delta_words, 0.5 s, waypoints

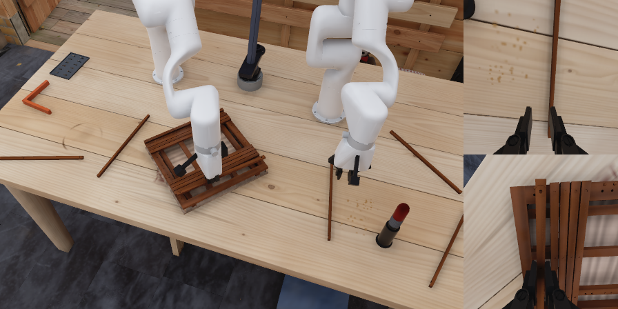R -75 1039 745, 1 100 1, -46 0 89, 11. L 341 1033 749, -6 100 -1, -99 -6 15, 26. Camera 1122, -1 78 62, 100 1 0

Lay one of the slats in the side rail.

R right 1 down 6 near 5 ccw 3 tipleft 1 close 10 L right 20 down 13 near 3 cw 1 tipright 4
